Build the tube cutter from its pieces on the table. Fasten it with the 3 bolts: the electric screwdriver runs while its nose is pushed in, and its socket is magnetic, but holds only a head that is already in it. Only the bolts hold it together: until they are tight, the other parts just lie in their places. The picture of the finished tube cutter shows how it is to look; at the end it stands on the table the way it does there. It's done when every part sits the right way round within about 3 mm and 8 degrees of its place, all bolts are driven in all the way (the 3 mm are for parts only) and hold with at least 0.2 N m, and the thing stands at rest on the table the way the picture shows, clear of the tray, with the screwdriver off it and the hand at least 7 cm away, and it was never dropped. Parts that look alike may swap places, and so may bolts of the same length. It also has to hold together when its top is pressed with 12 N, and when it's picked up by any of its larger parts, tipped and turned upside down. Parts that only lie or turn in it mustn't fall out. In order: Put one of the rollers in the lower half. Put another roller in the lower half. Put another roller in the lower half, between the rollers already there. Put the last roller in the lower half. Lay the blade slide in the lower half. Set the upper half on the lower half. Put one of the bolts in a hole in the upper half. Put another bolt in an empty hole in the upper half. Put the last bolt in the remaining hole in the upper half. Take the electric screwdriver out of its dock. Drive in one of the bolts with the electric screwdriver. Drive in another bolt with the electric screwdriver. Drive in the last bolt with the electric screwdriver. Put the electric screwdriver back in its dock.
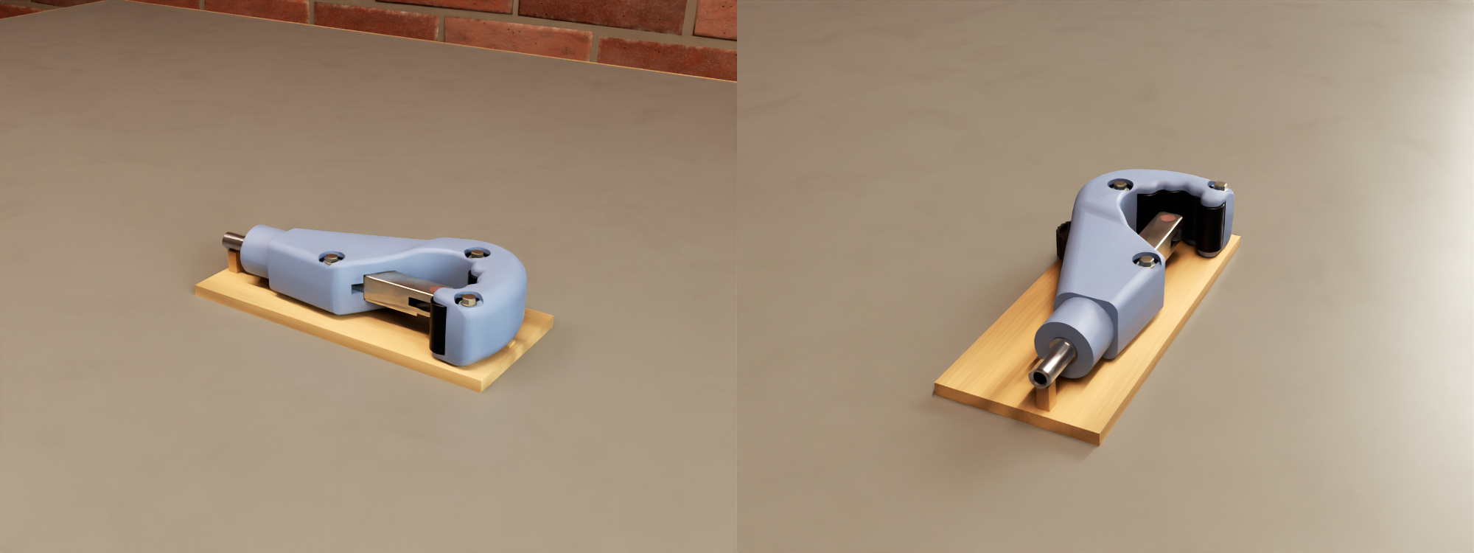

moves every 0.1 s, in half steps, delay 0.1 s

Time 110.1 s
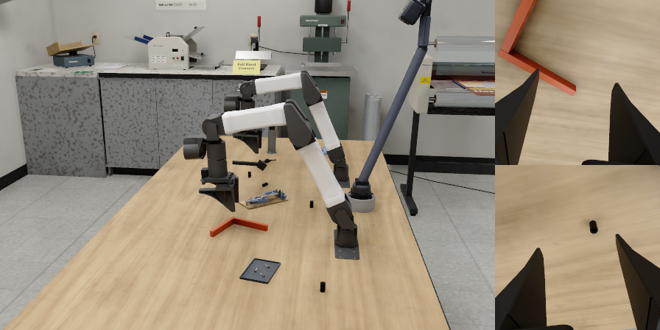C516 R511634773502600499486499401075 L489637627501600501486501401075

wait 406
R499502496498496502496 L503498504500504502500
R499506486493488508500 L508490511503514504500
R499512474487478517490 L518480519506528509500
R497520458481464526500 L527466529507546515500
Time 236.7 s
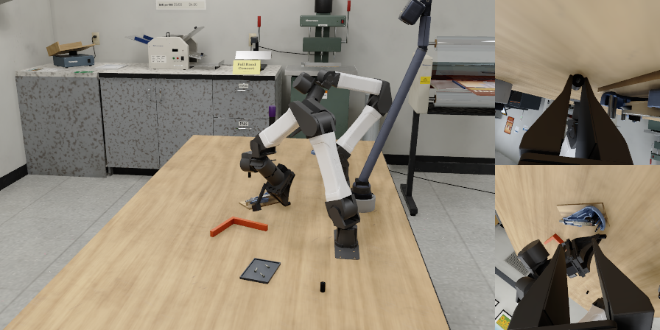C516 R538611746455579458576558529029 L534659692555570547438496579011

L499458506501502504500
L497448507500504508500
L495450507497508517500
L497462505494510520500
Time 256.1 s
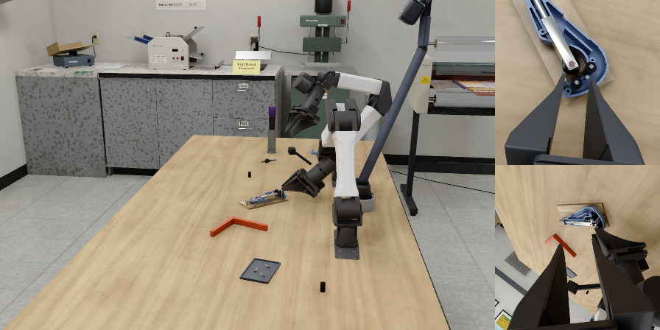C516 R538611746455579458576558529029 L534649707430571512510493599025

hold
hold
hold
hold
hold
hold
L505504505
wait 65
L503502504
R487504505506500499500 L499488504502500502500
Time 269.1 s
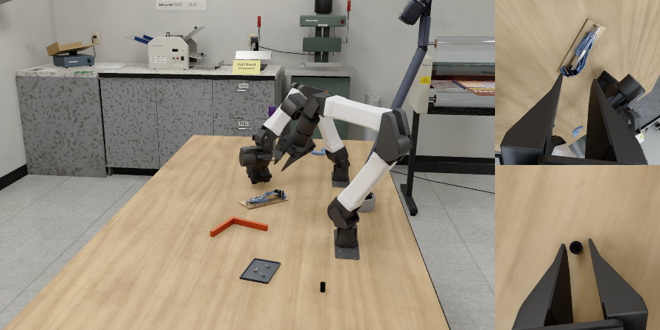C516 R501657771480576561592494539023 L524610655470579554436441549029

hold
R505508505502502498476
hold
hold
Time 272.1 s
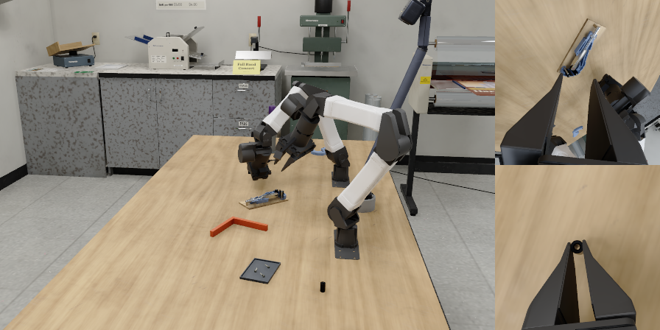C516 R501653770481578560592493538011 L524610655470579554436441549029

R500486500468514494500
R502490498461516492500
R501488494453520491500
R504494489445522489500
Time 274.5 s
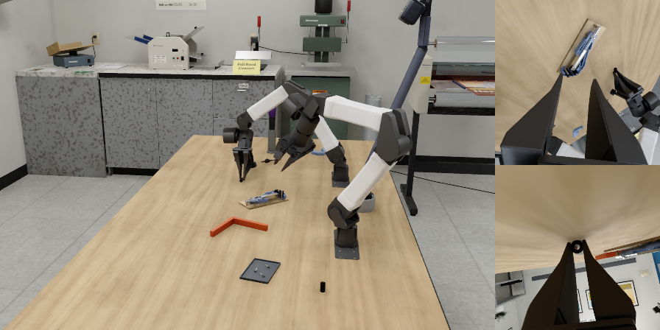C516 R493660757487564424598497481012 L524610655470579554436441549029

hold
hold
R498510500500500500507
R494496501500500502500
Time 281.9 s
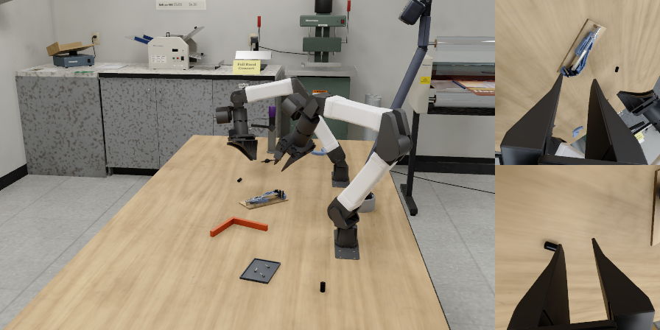C516 R505638756510593466539465415030 L524611655470579554436442549029

R488508492549562488500
R481508490547564492500
R475508489547564498500
R471508488544564505500
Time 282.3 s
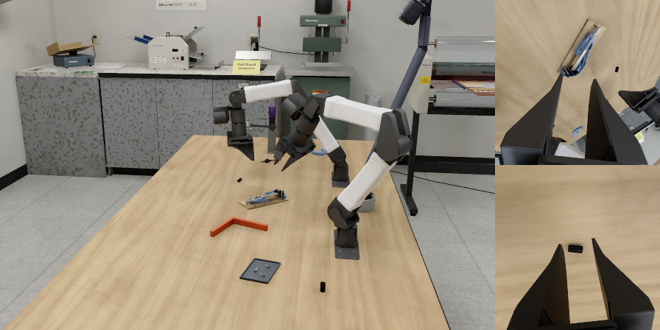C516 R504638755510599489501489401030 L524611655470579554436442549029

R471508488543564511500
R469510488544566515500
R467514489543566518500
R470522492543564520500
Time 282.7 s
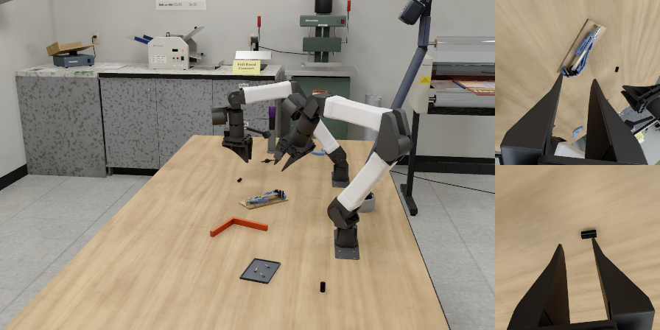C516 R500639753506599512463513408030 L524611655470579554436442549029

R481534496544562517500
R492540500544560517500
R498544502546556517500
R501546504545552519500
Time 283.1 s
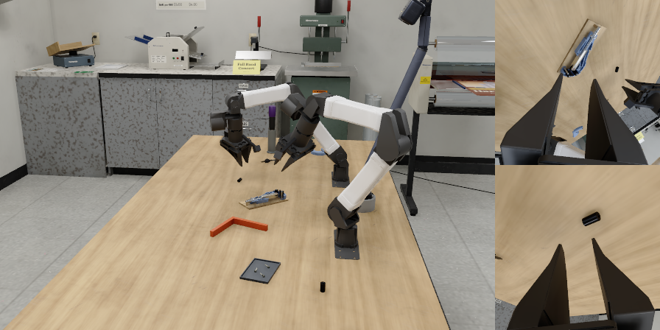C516 R496643752504594535430527434030 L524611655470579554436442549029

R495544505541544522500
R491540508536538525500
R487534507532532526500
R487532507528528525500
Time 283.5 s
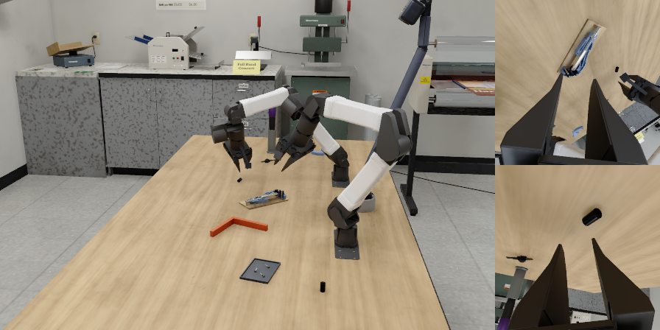C516 R495648753504584555411528463030 L524611655470579554436442549029

R489530504525524523500
R491528506523520522500
R491522506521516522500
R491518506518514519500
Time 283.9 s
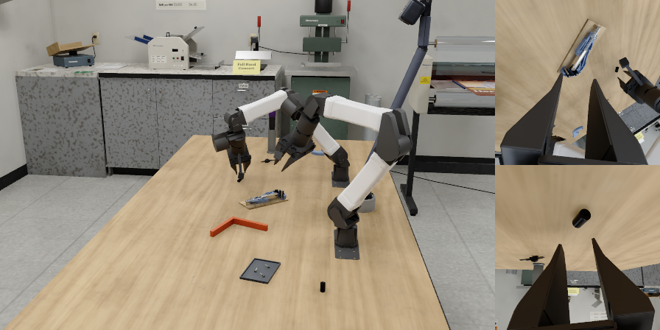C516 R493652754501575566403518482030 L524611655470579554436442549029

R493516504515510513500
R496514501510506508500
hold
R502512502
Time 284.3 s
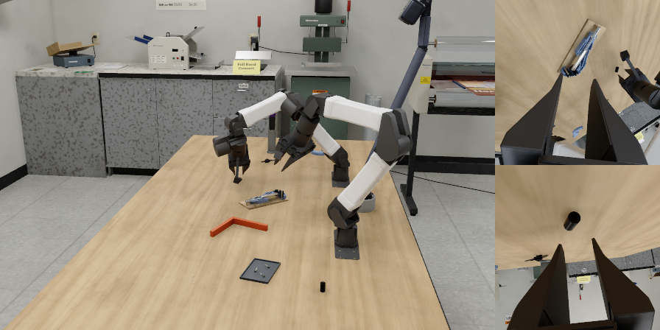C516 R491653755499570571401509490030 L524611655470579554436442549029

hold
hold
hold
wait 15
R500506500502496502500
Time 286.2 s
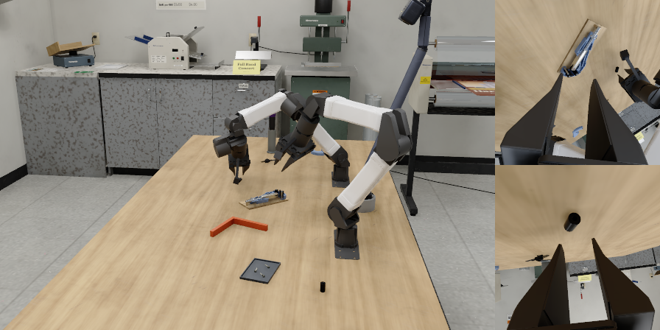C516 R491653755499570571401508490030 L524611655470579554436442549029

R500506500502494502500
R500512502500490502500
R499516504501488504500
R499516504501486504500
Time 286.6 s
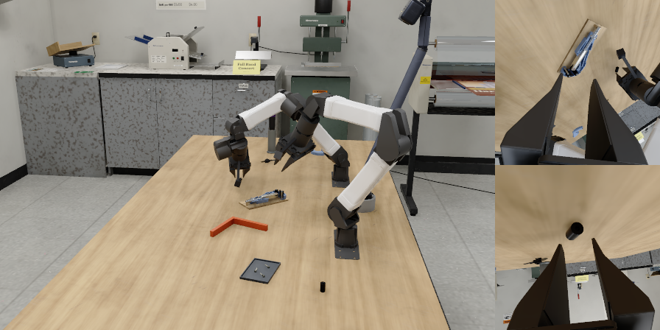C516 R492656755497570571401509487030 L524611655470579554436442549029

R497512505501488504500
R497506505501490504500
R496502503
R498500502
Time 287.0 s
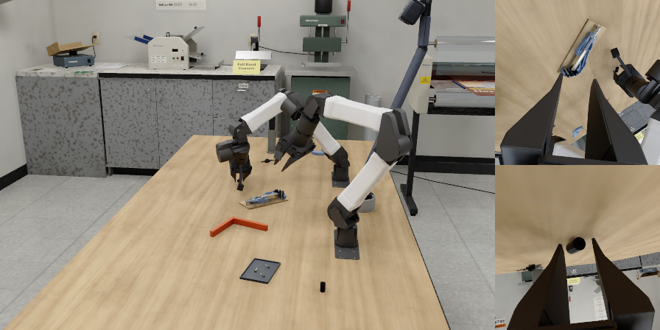C516 R492660756492570571402508481030 L524611655470579554436442549029

R500498500500498502500
R500498502500498502470
hold
hold
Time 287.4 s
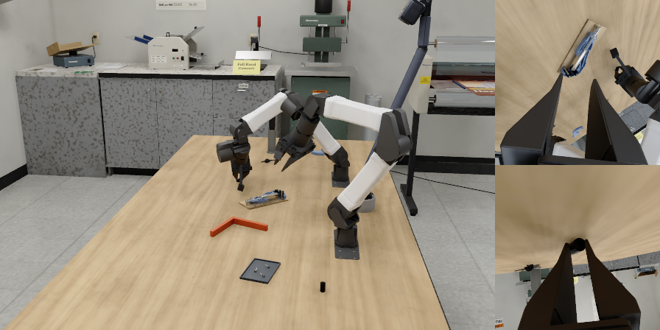C516 R491660756491570571402508480012 L524611655470579554436442549029

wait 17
R500496500
R496482499500498502500
R494466501
R496452499498500502500
R498442492492500502500
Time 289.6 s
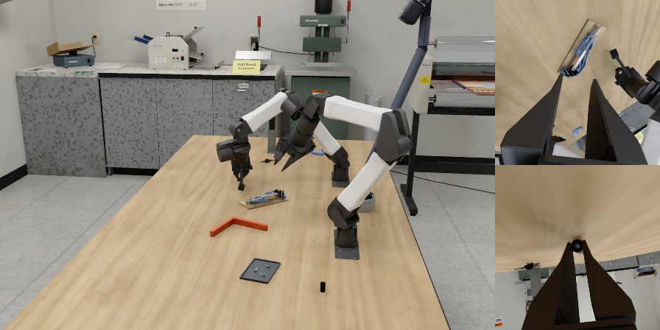C516 R492659756492570571402509480011 L524611655470579554436442549029

R506444491487500497500
R513454483482498492500
R522466477477498486500
R532474469472496481500
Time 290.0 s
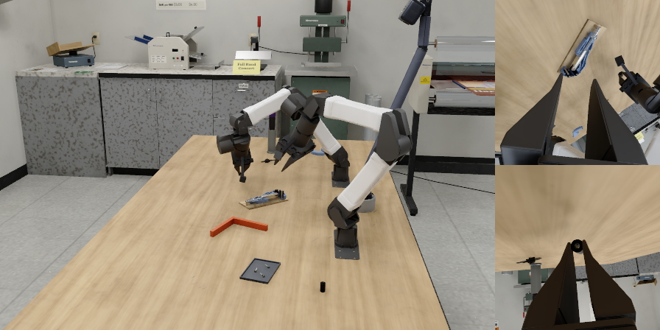C516 R494653754495574567403512479011 L524611655470579554436442549029

R542472458465496477500
R550468447455494473500
R556466433447492470500
R559468422438490468500
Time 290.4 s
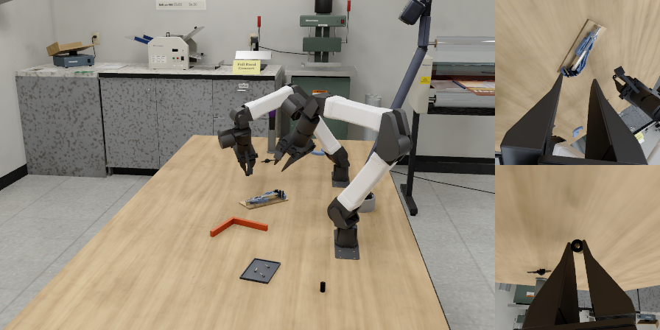C516 R502650746506587549407523472011 L524611655470579554436442549029

R564474415434488467500
R568478412430488468500
R566474413426490470500
R566468415424490471500
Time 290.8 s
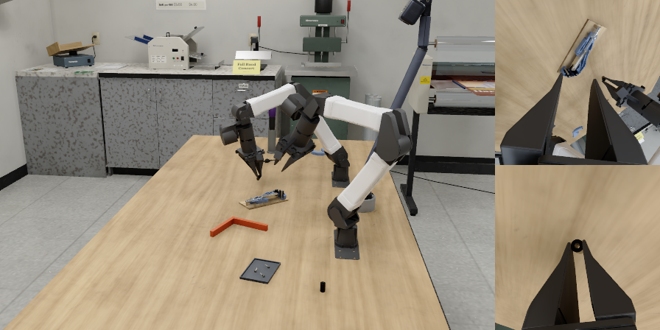C516 R513648732523596514414527456011 L524611655470579554436442549029

R561466420425492473500
R555470423427494474500
R547484433432498477500
R534496440437500482500
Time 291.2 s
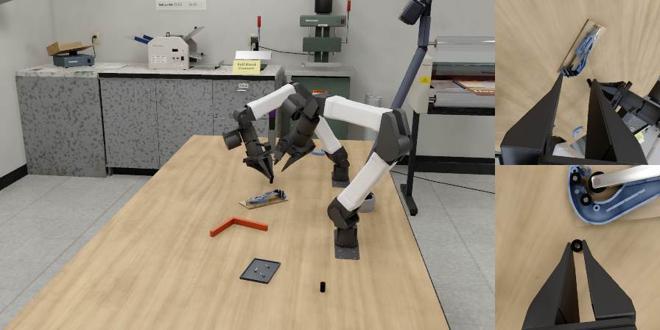C516 R523644718540588476421520442011 L524611655470579554436442549029

R525500452446502487500
R517502462453504489500
R511508475465504491500
R509514484476504493500
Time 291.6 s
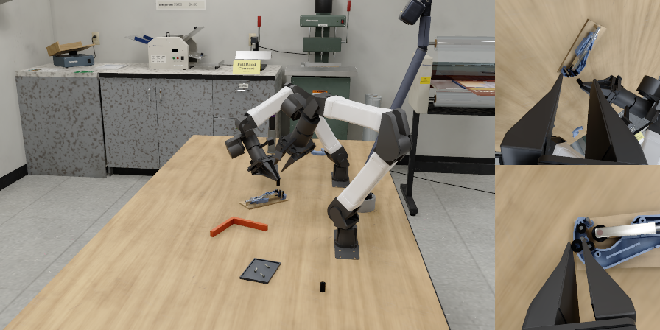C516 R527643710545574450422507438011 L524611655470579554436442549029

R505518493
R502520498
R500518500
R500514500
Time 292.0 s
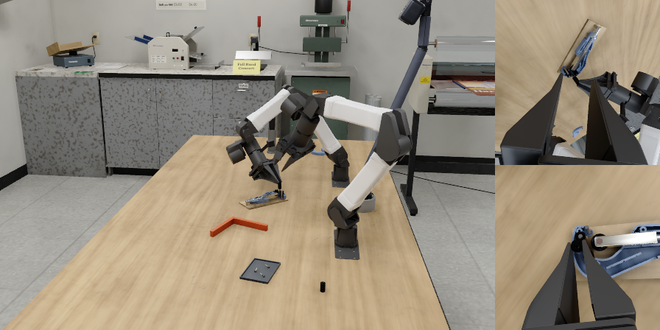C516 R528645708546570445421504439011 L524611655470579554436442549029

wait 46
R502506498498500500500
R507506494501498506500
R509506494502498510500
R509506494502498512500
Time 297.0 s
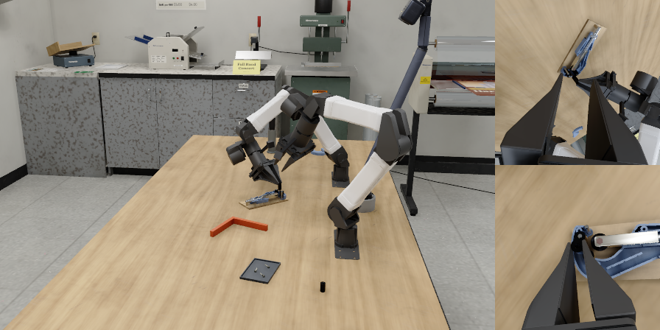C516 R528645708546570445421504438011 L524611655470579554436442549029

R507510494504496509500
R506508499
R504504501503498505500
R504504501
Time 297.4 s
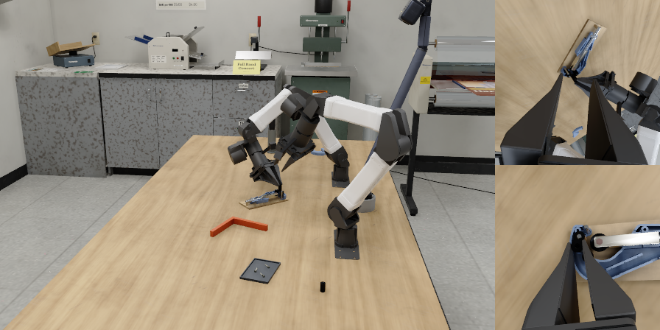C516 R529647708543572446422501438011 L524611655470579554436442549029

R504504501503498504500
R504504501505496503500
R503504504
hold
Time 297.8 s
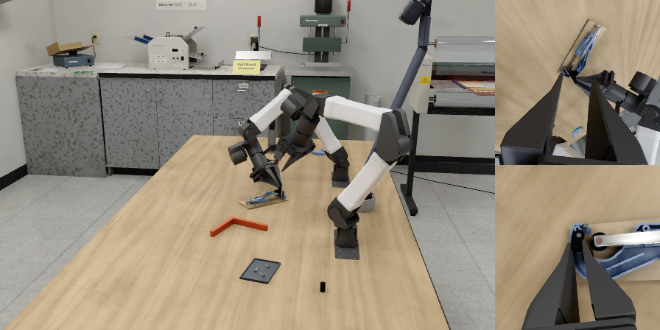C516 R529648708543573447422500438011 L524611655470579554436442549029

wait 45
R500504502502500502500
R496508503498502498500
R494510501493502497500
R494510499
R494510499495502497514
hold
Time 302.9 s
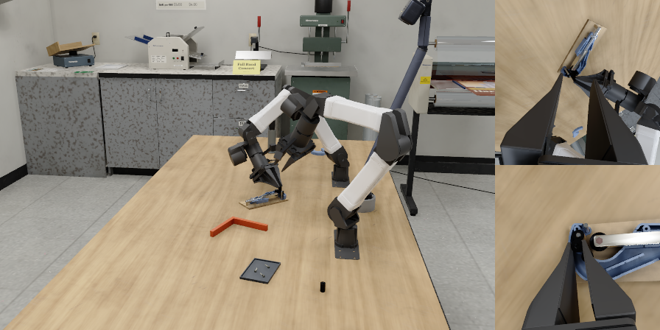C516 R529649708543572446422500438011 L524611655470579554435442549029

R494504499498502498505
hold
hold
hold
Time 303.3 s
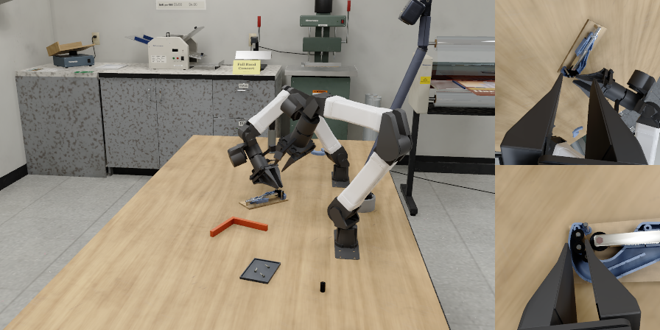C516 R529649708543572445422500438016 L524611655470579554435442549029

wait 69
R494498499496500501500 L499506494500498498500
R495482495496500503500 L482514483494492501500
R497466495497498505500 L461526467486484503500
R501454494497496507500 L440536447481474506500
R504446497496494509500 L426542428477466507500
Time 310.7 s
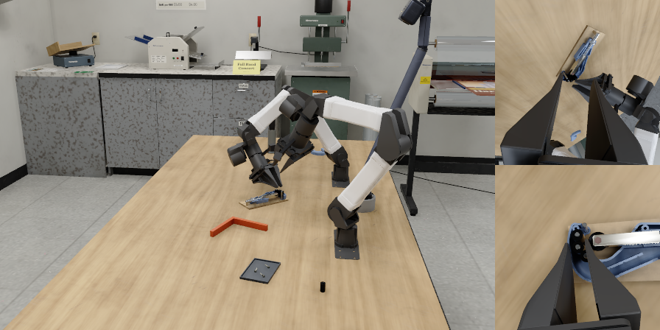C516 R528648708544572445422500437016 L522612652467580551434442548029

R507448505495490515500 L421546406473462508500
R510458510494486520500 L422548392471458508500
R512470516493482524500 L430550380469456507500
R514476519490478529500 L441548373468456505500
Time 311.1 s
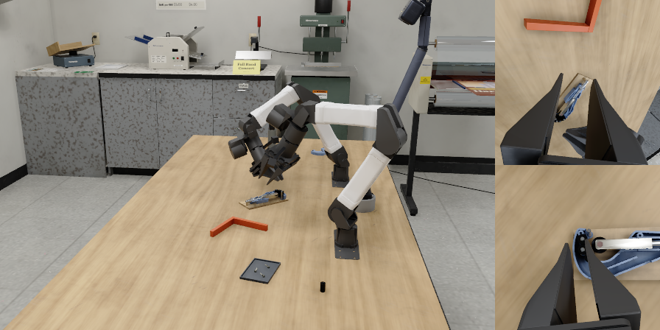C516 R529641708542573445425494434016 L509619638455584531427446542029

R519478523489472533500 L456546366467458501500
R522476528486466540500 L469546361469458498500
R521474532485460548500 L483546360468458494500
R520472537485456554506 L497544360468458492494
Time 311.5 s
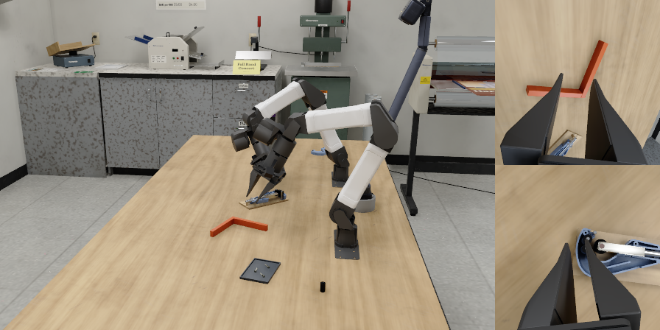C516 R532638711537576446438477425016 L501626617449586503419451532029

R519472541486452558500 L514544360469458490500
R519474543486448560500 L528542359469458488500
R519476543488446560500 L538544361470458486500
R519478543490446559500 L549544365472460481500
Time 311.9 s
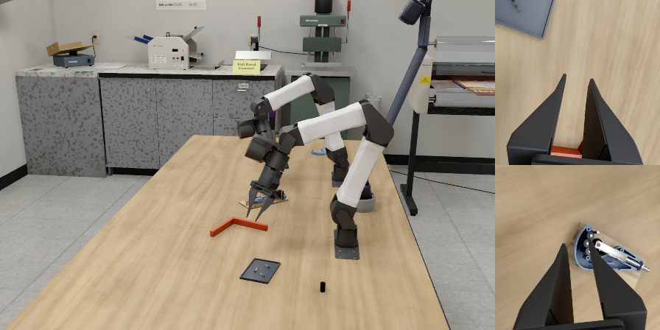C516 R535633717526581447472454416022 L501633593455586476411459518023

R517480543492446559500 L564544368473460479500
R513482544494446560500 L578542373475460477500
R511484543496446560500 L588536386477460476500
R509484543498446560504 L594532401479462476500
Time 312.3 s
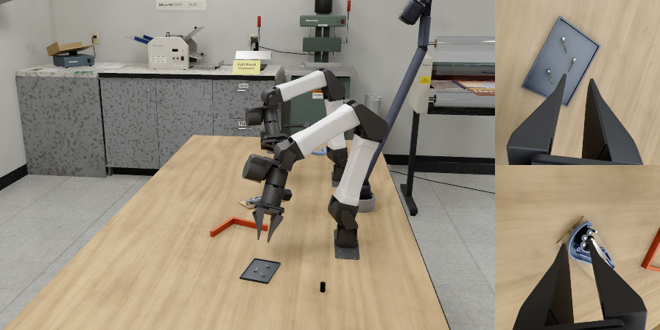C516 R538630724514585449518447417022 L510639570472584453405469502023

R505484542500444559500 L595526415483464477500
R503482542502444559500 L593524427485468477500
R500482541504444558500 L586522443487472478500
R500482539508446558500 L578520455490476480500
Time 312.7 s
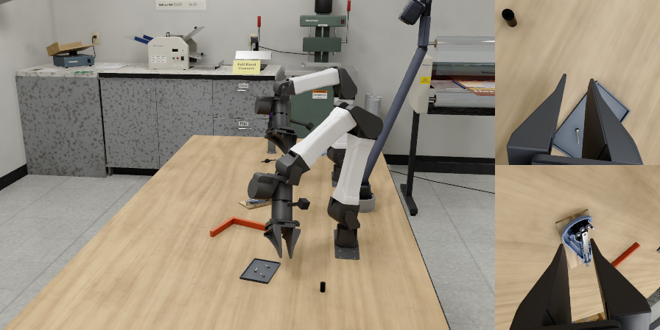C516 R539627731501587450560459431026 L525643554493580440403480485023

R498482537510446559500 L572518464492478481500
R495480536512446559500 L569518469494478481500
R495476536514444558500 L565516476494480483500
R495474534516446558503 L558514482495484485500
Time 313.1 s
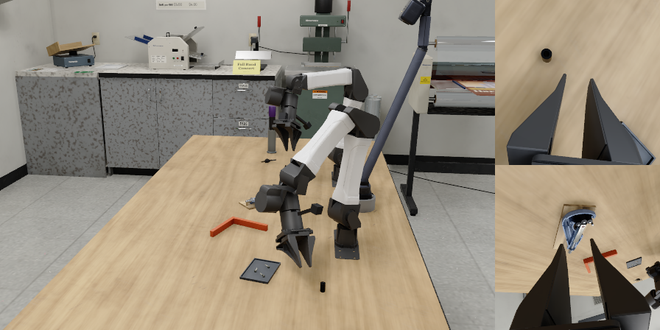C516 R539623737487587452588488455026 L537646547509577436405489472023

R494474532518448556500 L546512486498488488500
R494476530519452553500 L533510491498492490500
R495476526520456549500
R494476522520460545500
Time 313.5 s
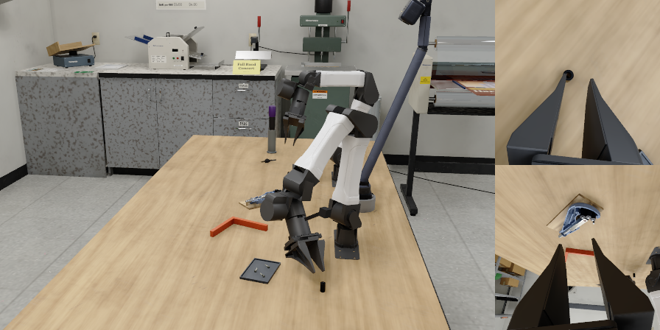C516 R538619741474585454597521485029 L544647545519574436406494465023

R495476517518466539500
R497478515518470535500 L508504498
R499482515517474531500
R499484513516476529500
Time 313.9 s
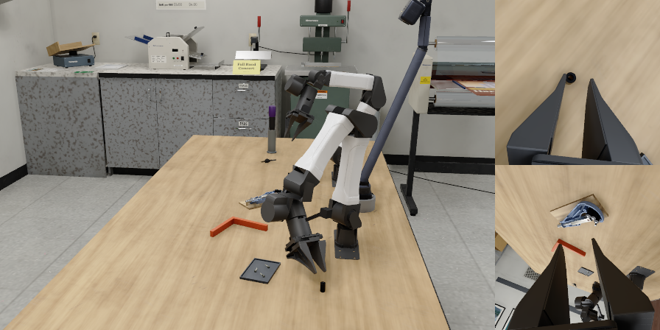C516 R537615744464582455589544509029 L545647544519574436407494465023

R498486511516478525500
R498486511513482522500
R500490508510486518500
R500494508509492512500
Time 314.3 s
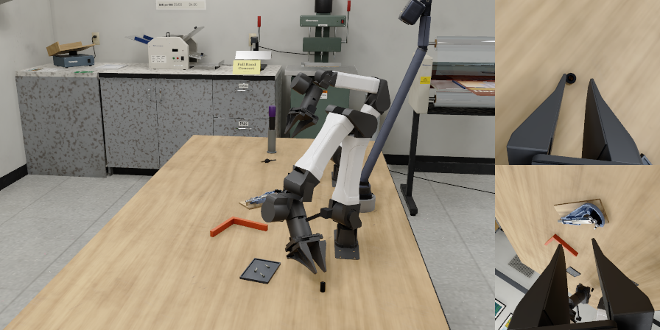C516 R538612745458580457579555525029 L545647544520574436407494465023

R499498506506496507500
hold
hold
hold
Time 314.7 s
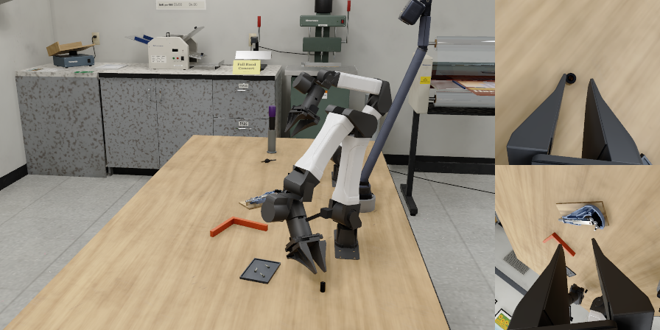C516 R538611746456579457575558530029 L545647544520574436407494465023

hold
R498502502
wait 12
L508506500
L508510500
L508516500502500498500
L506524499
L506530499504500499500
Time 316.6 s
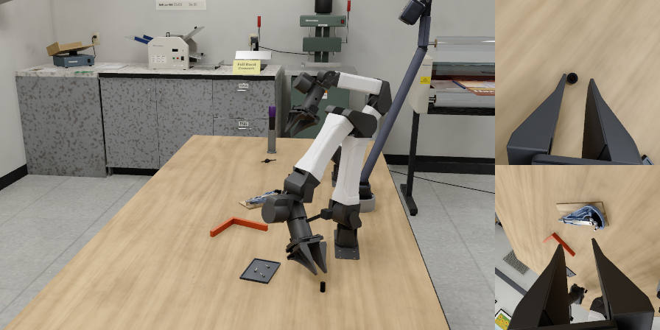C516 R538611746456579457575558530029 L545648544520574436407494465023

L506534499
L506534499
L506530499
L504526501
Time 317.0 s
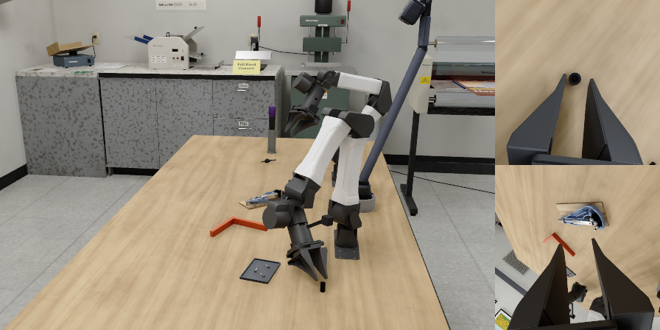C516 R538611746456579457575558530029 L546653544520575436407495464023

L504520501
hold
hold
hold
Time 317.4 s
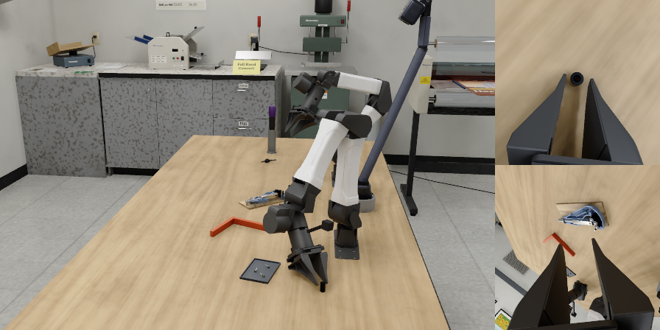C516 R538611746456579457575558530029 L546655544520575436407495464023

L503508504502500500476
hold
hold
hold
hold
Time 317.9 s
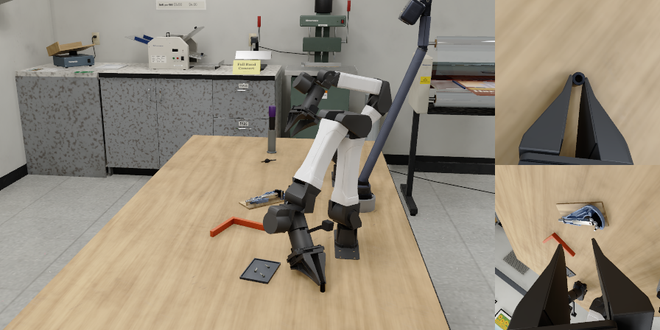C516 R538611746456579457575558530029 L546655544520575436407495464011

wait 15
L502506502
L496494501502502502500
L490478500501502504500
L489462498501500506500
L490452492500496510500
L485458489504496511500
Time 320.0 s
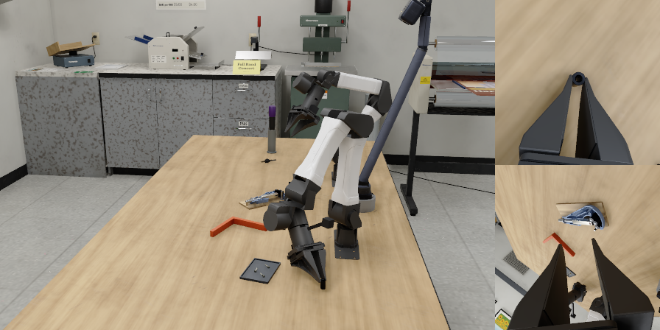C516 R538611746456579457575558530029 L546652544520576438407495464011

L483472487513494514500
L481480486520492516500
L476482485523490522500
L472484483530488526500
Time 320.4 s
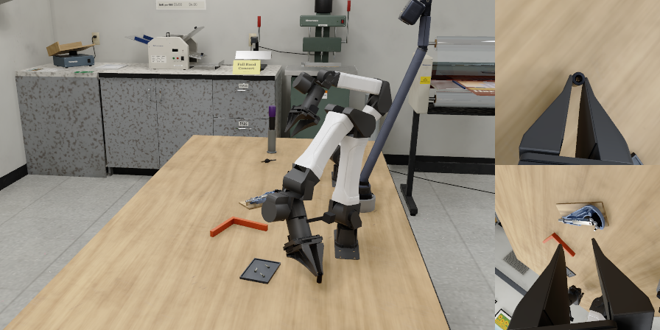C516 R538611746456579457575558530029 L543648543516582445408491461011

L468486482536484533500
L462486483543480540500
L456488483546476546500
L451494482551474549500
